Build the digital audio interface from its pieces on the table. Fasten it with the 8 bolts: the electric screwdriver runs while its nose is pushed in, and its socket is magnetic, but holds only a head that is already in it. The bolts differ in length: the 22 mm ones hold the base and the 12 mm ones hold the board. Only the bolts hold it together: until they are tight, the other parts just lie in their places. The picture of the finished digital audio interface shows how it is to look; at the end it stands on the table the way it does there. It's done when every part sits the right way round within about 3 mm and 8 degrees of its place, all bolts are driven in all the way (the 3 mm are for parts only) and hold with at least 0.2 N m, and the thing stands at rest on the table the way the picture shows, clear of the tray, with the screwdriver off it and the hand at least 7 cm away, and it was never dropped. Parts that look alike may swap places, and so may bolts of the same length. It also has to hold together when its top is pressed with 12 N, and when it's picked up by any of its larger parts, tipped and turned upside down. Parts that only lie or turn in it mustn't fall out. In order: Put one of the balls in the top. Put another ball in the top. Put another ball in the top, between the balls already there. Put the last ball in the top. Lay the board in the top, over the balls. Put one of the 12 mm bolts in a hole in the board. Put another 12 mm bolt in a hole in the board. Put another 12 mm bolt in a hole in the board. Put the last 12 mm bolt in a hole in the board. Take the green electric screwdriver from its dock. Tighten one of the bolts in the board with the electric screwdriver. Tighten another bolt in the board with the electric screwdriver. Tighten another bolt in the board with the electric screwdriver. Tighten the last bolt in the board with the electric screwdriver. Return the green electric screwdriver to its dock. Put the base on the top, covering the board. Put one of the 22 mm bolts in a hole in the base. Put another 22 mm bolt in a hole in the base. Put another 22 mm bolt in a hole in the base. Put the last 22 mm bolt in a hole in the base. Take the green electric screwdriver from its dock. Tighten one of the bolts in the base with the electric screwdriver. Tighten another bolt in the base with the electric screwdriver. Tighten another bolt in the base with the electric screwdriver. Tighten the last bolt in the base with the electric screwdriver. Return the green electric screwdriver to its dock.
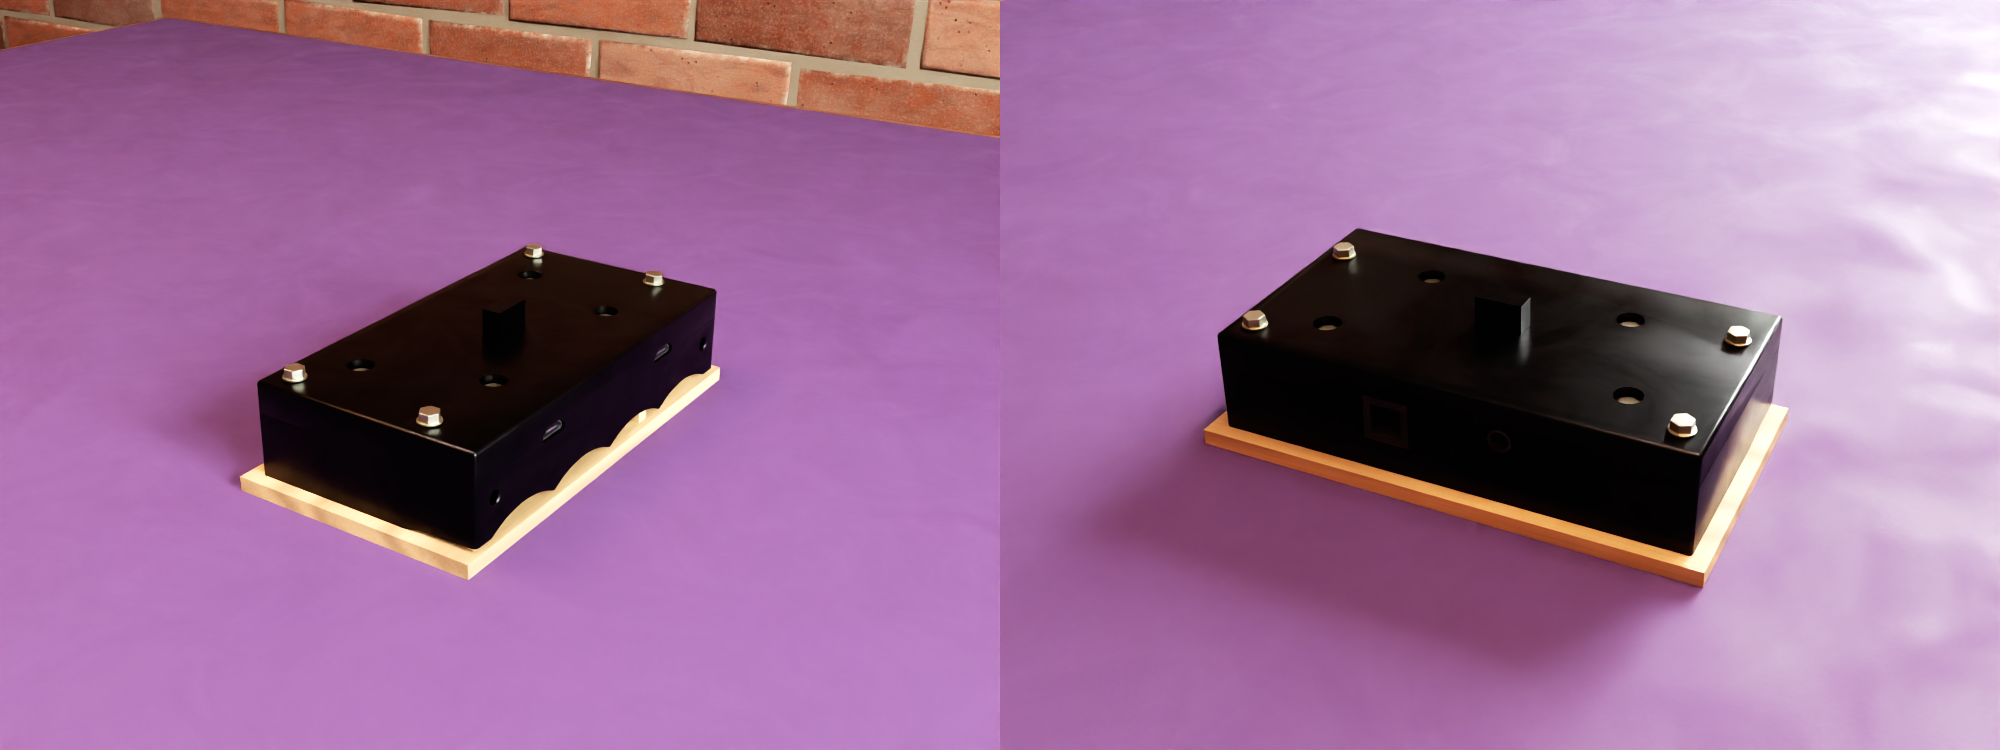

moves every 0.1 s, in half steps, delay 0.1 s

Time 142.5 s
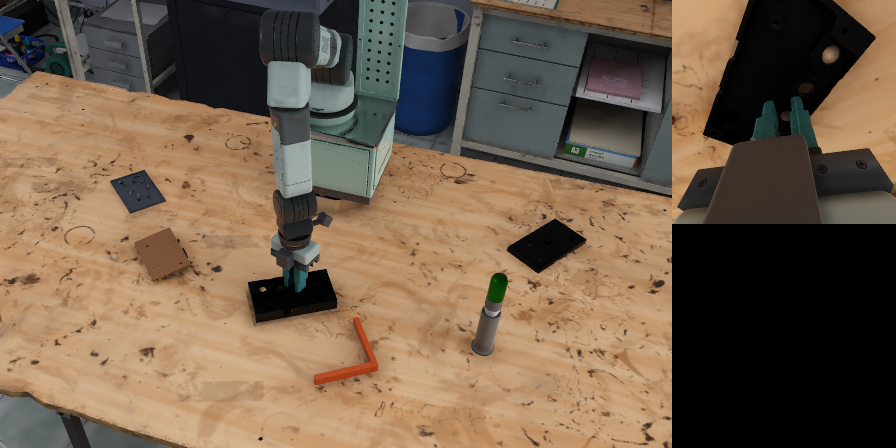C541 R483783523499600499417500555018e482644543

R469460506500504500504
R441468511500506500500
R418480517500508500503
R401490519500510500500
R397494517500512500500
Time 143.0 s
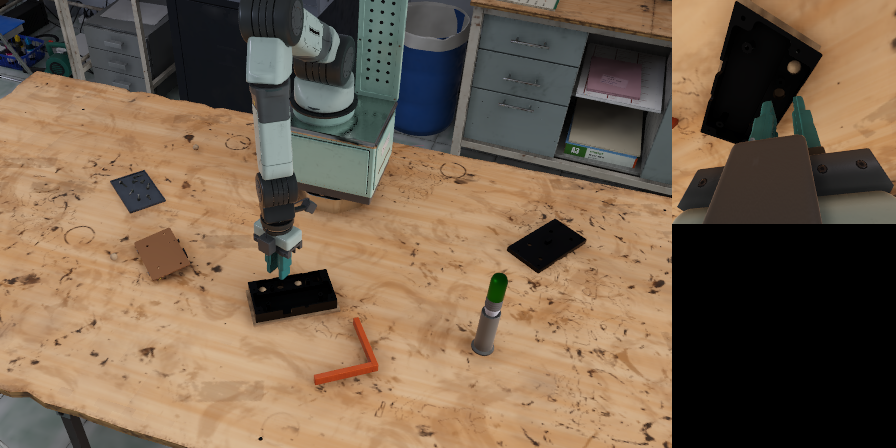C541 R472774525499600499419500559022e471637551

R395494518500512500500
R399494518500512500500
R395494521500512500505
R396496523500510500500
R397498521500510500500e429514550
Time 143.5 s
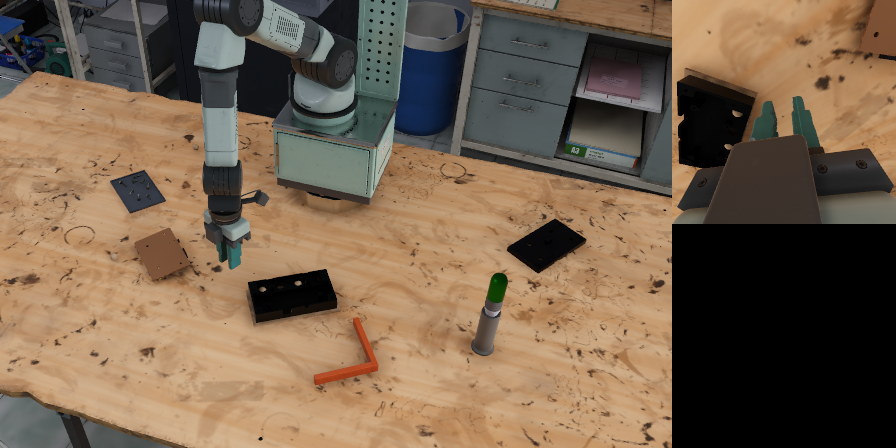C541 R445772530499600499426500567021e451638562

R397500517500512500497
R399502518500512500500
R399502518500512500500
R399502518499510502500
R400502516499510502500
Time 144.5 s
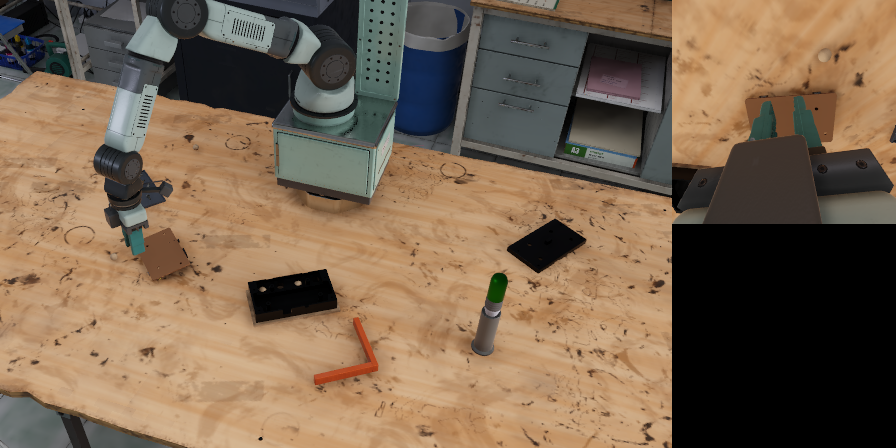C541 R390773540499600500442500581023e422653584

R417516514499510502500
R448520508
R476524503
R494518499
hold
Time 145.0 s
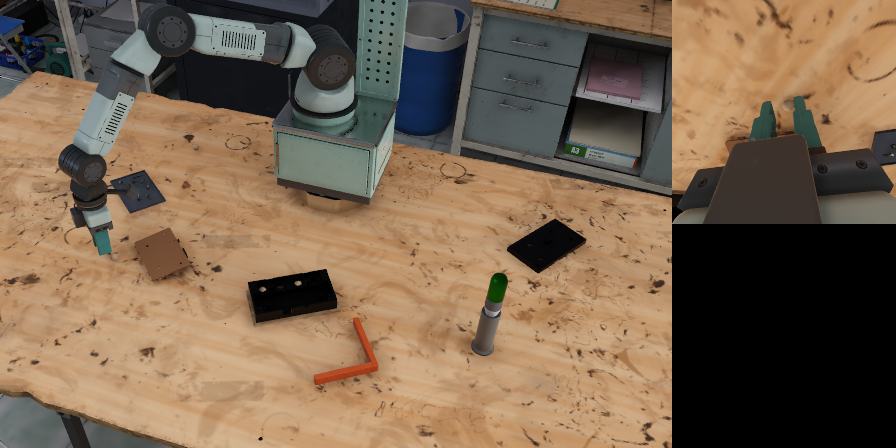C541 R373778543499600499447500585023e416664587

hold
hold
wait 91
R501504503499502506500
R503510504498502512500
R506516506498500520500
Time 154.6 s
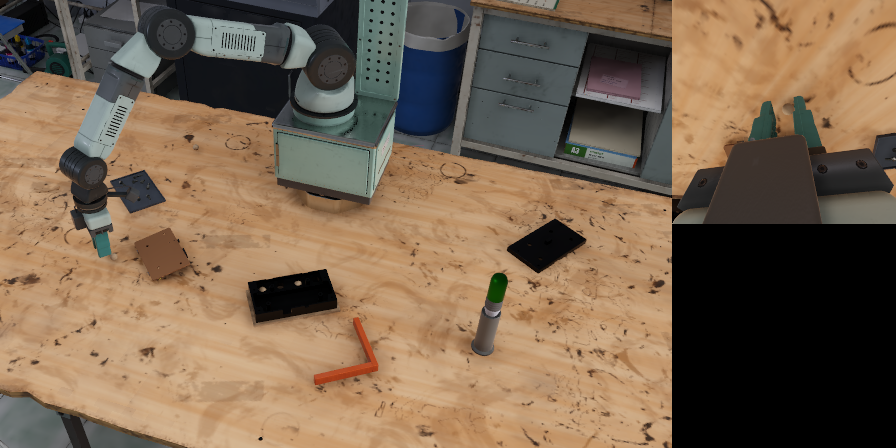C541 R373779543497600499447499585023e416664586

R506518506496498525500
R506520506496500520500
R504524502499500511500
R502520501
R502512501
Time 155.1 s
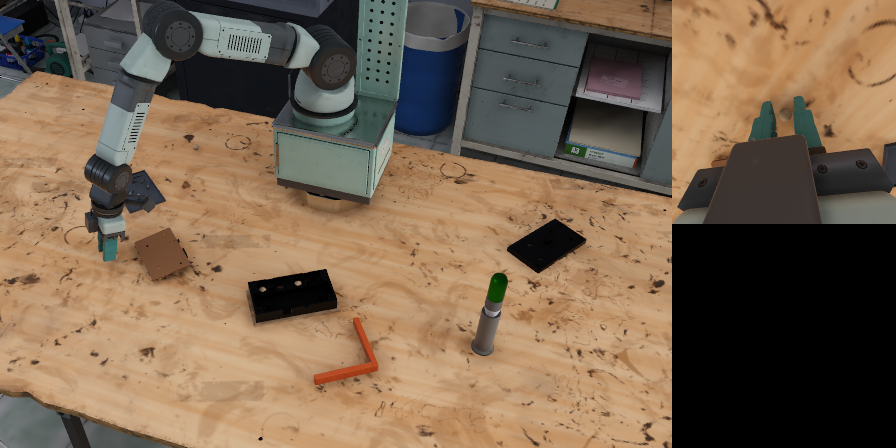C541 R374784545481598496448493585023e421661579

hold
R500502500
hold
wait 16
R500500500500500500489
hold
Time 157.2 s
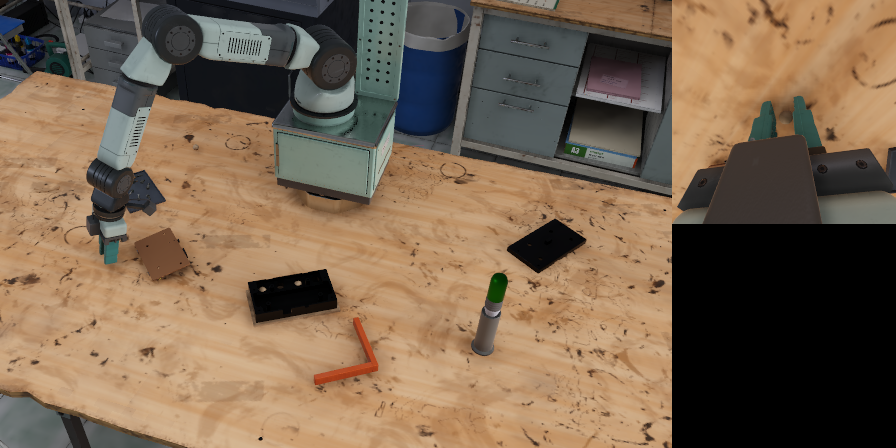C541 R374786545481598497448493585023e421662578

hold
hold
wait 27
R500498500
R500488500
R504478497500498500500
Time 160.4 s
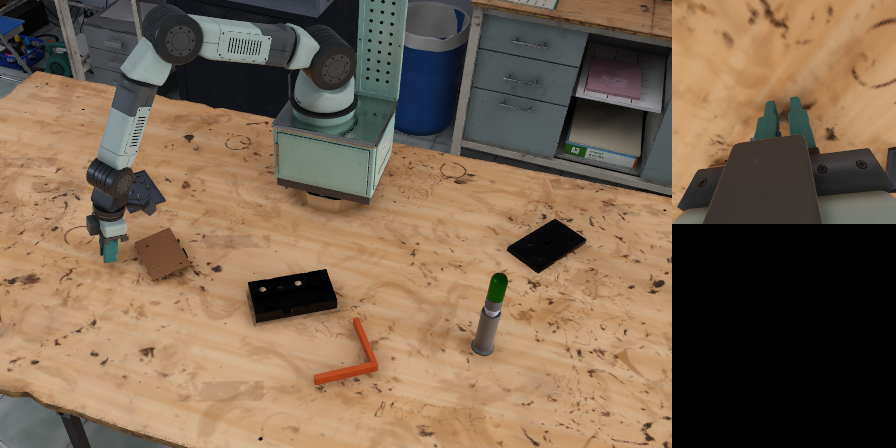C541 R374785545481598497448493585015e421662578

R525468491500486500500
R552464485501470498500e513456514
R579468480502454496500
R598474478501444494500
R606482476504440493500
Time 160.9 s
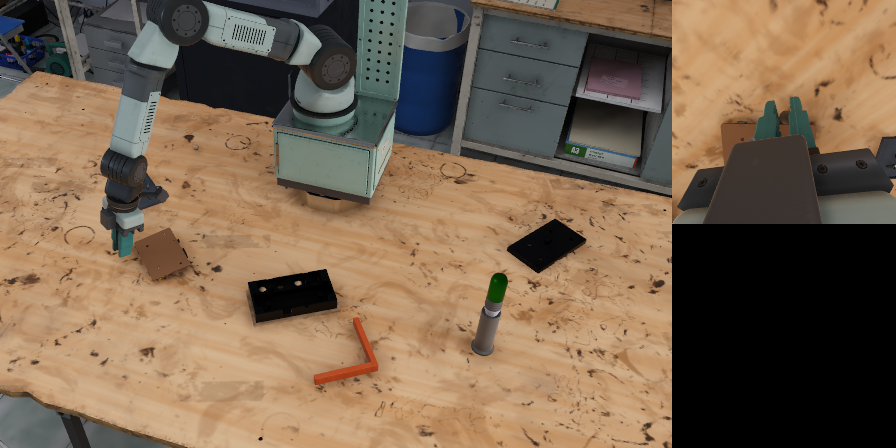C541 R384778542482598493432493573015e424653580

R605484475503440495500
R602486476503440495500
R602488476503438495500
R598492478505440496500
R602494480506440497500
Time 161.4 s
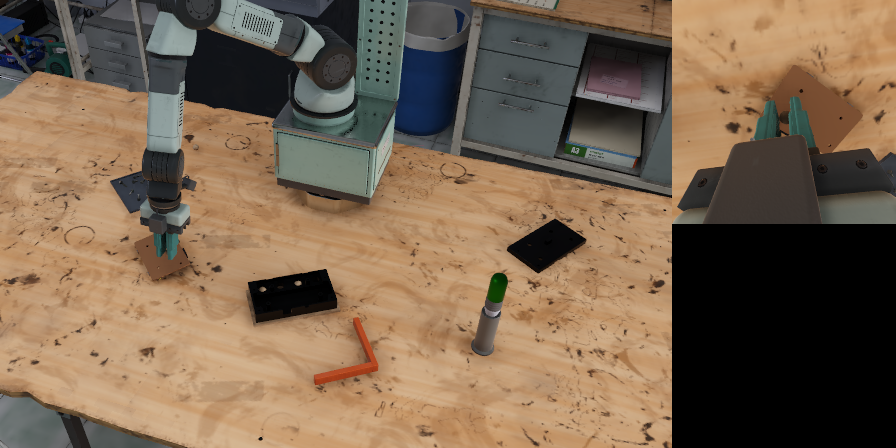C541 R414774535493599489402495520015e430644579

R603494479506440497500
R604496477505440498500
R604498477505440498500e528496470
R610500478505438498500
R605502478505440498500
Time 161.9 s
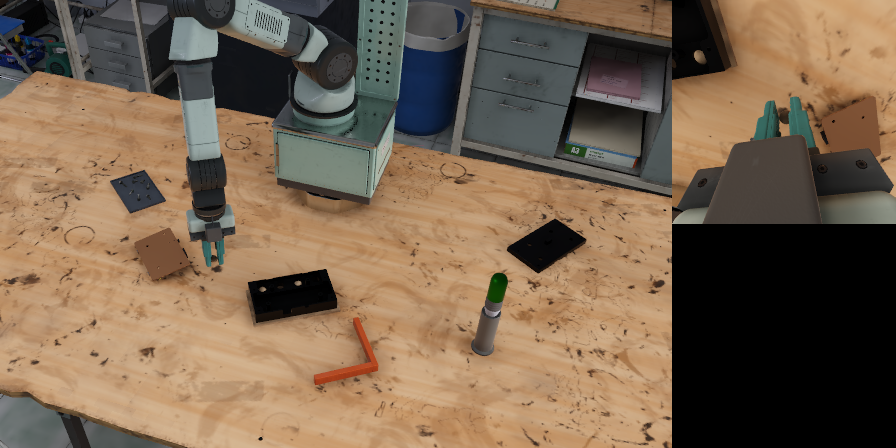C541 R441772529500600492406497465015e438641571

R606502473504440500500
R604502477504440500500e535510457
R601502478504440502500
R593506480504444502500
R583512481504450502500e529522459
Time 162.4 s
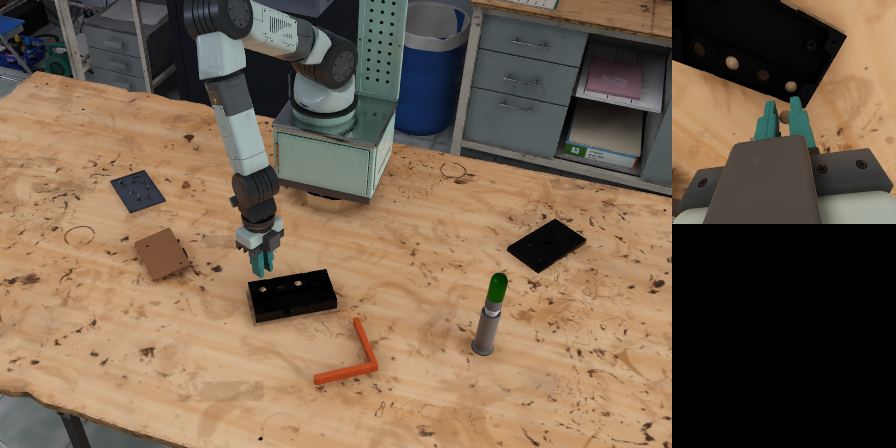C541 R469773523502600497439499421015e448642561

R551520489504468502500
R523524496502486501500
R504518500
hold
R500500500
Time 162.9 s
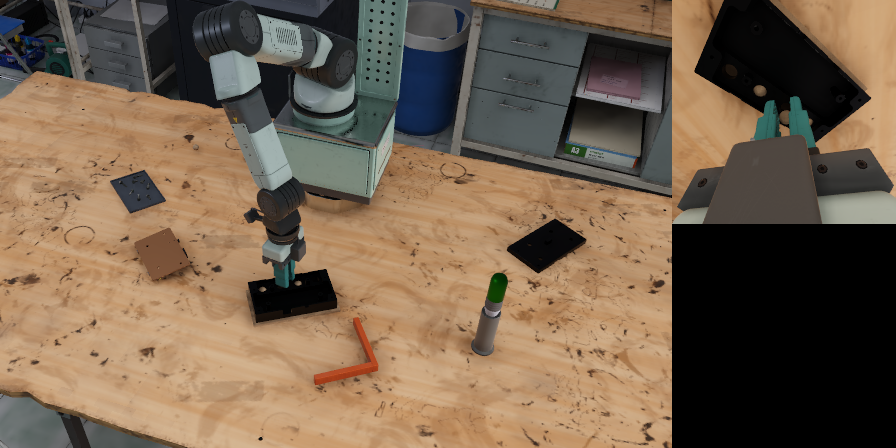C541 R478778521501600499456500410015e453647553

hold
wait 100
R499504502
R499508502
R500512500
R500512500
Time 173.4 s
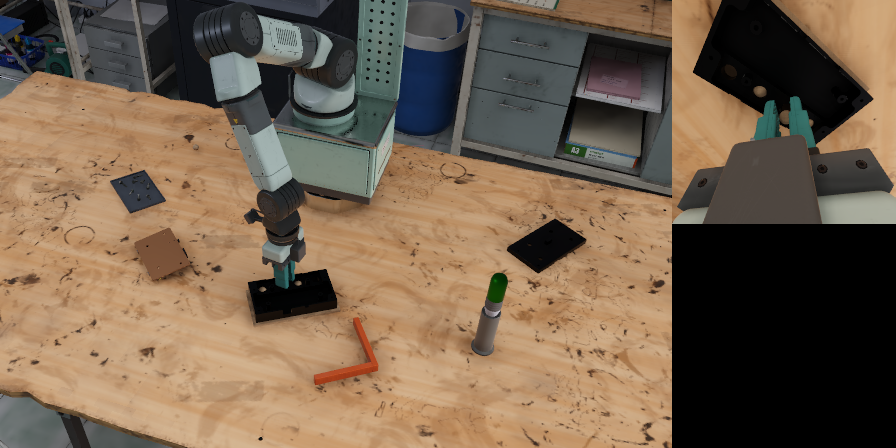C541 R478779522501600499456500410015e453648552

R500512500
R500510500
R500510500
R500510500
R500510500
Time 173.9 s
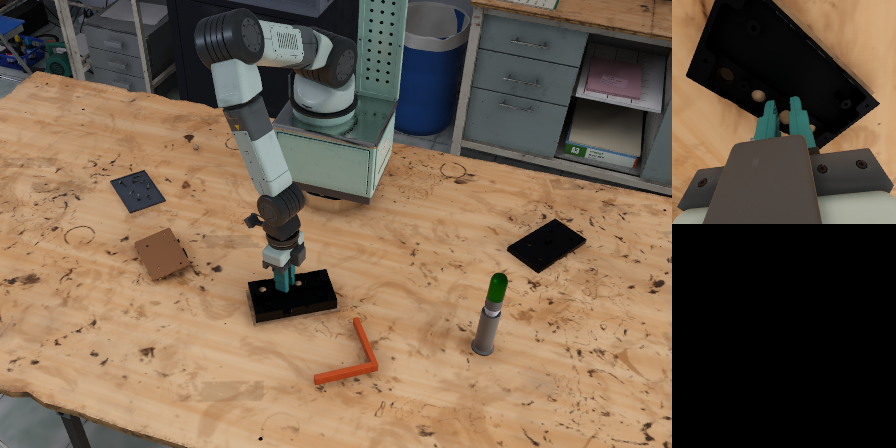C541 R478782522501600499456500410015e454650551

R500508500
hold
hold
hold
hold
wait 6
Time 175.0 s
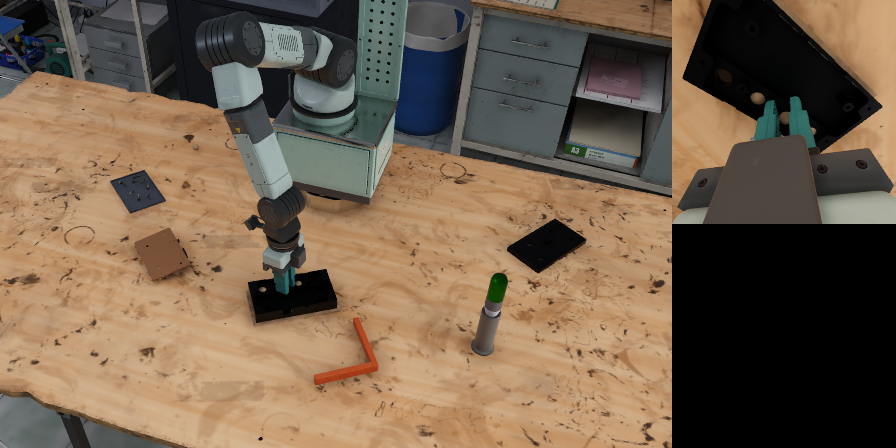C541 R478783522501600499456500410015e454651550

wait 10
R500500500500500500515
R500500500500500500503
hold
hold
hold
hold
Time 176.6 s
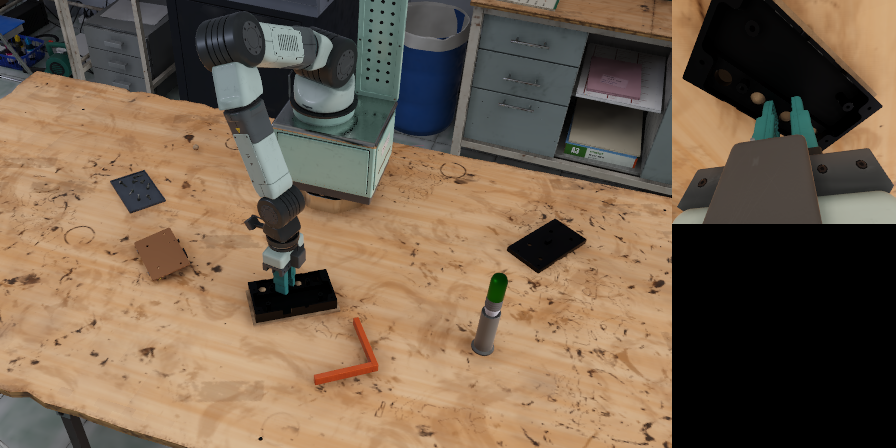C541 R478783522501600499456500410018e454651550

hold
hold
hold
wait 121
R500498500
R500494500
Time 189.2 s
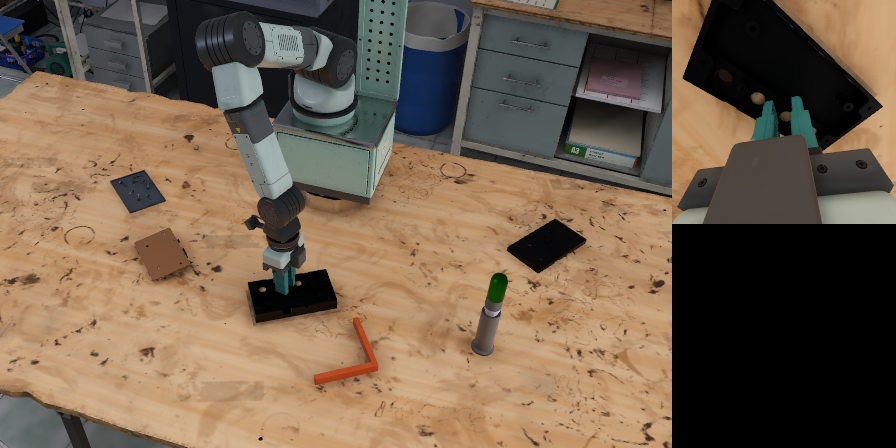C541 R478783522501600499456500410018e454651550

R501484498500500500504
R501472498
R500466500
R500472500
R500484500
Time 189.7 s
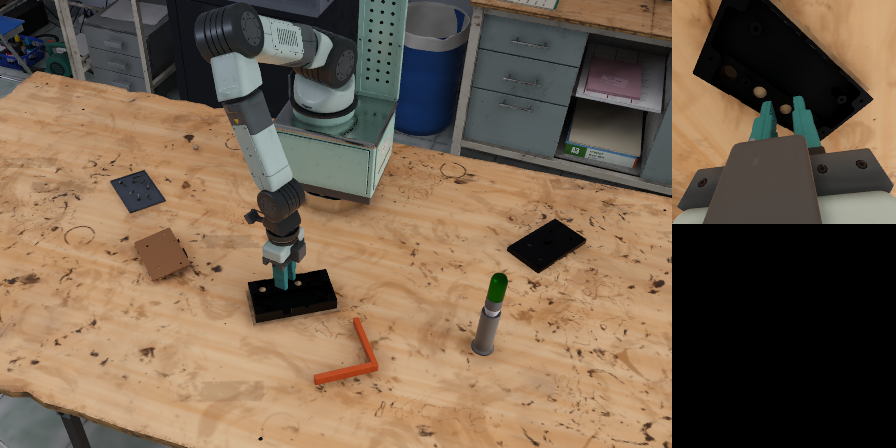C541 R478777522501600499456500410022e454647553

R500492500
R502498501500498500504
hold
hold
R500500500500500500497
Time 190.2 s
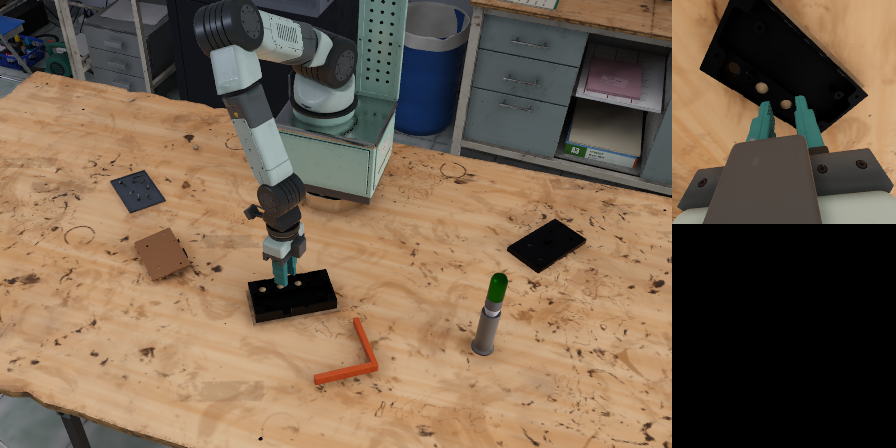C541 R478775522501600499457500410026e453645554

hold
hold
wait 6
R498500499
R492500502501502498500
R482500508503506499500
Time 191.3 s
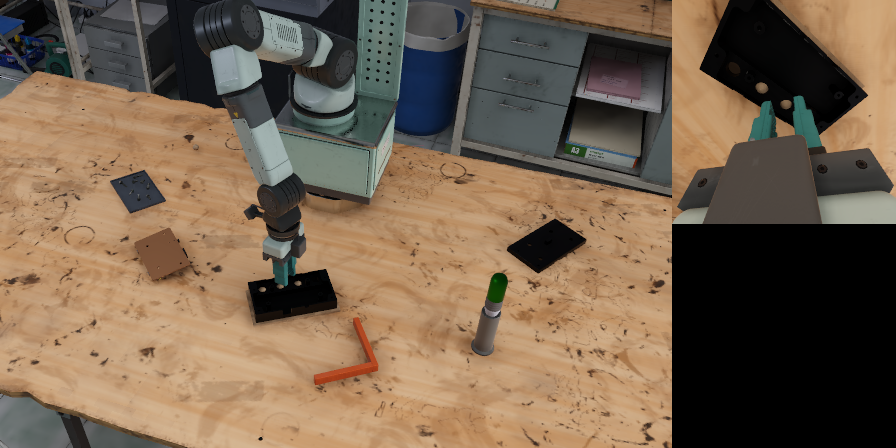C541 R478775522501600499457500410023e453646554

R469500515504508500500
R456500522505512498500
R445500529506516497500e467498527
R436500538509518496500
R429498548509522496500e459496542
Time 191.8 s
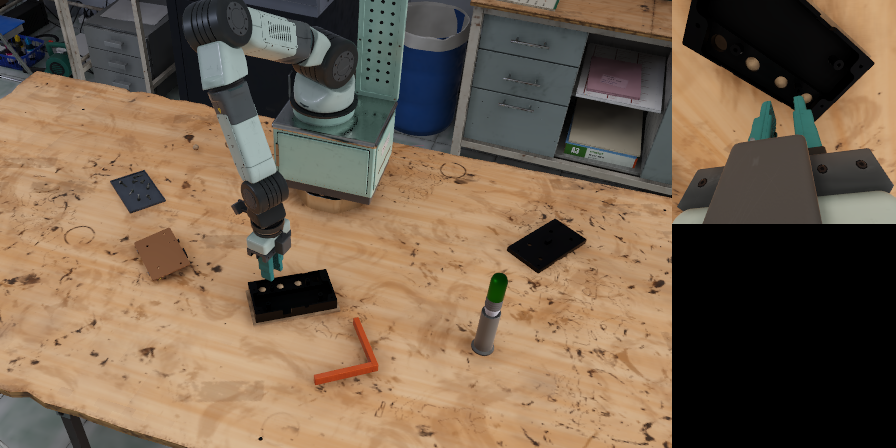C541 R469775526503600503449504414023e447646559

R425498555508524493500e455494549
R417498564509528491500e452494558
R417498573508530489500e448496567
R420496580507532488500e450494575
R424494586505536487500e452494583
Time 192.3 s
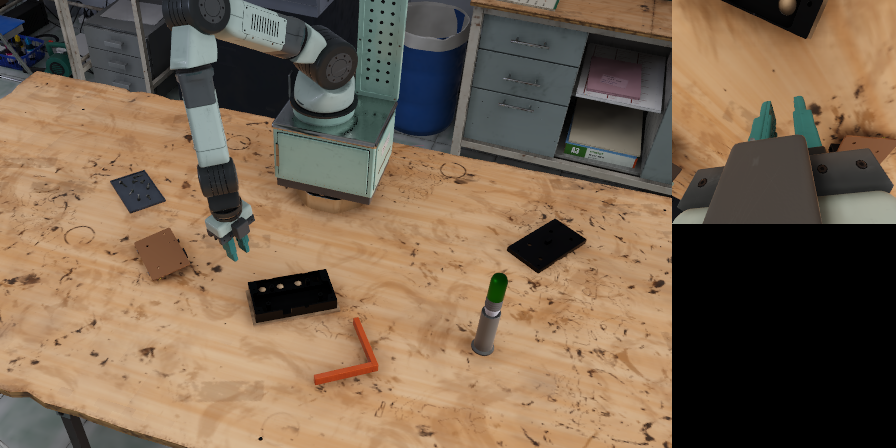C541 R449775542512599510431515429023e434644573

R426492594504538484500e455494591
R430490599501540482500e460494599
R435490599496542482500e466494604
R441490600492544485500e475494609
R446488598489544487500e483494611
